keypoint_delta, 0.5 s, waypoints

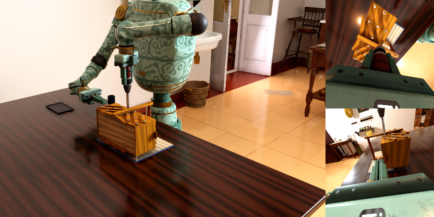R -285 622 1713, 75 11 -65, -65 -1 -76, 2. L -148 463 1542, 1 100 0, 51 0 86, 35. Base. Camera 757, 0 36 93, 100 -1 0

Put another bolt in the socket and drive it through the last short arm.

R500500500496501496502501503 L494481508493500492504500509
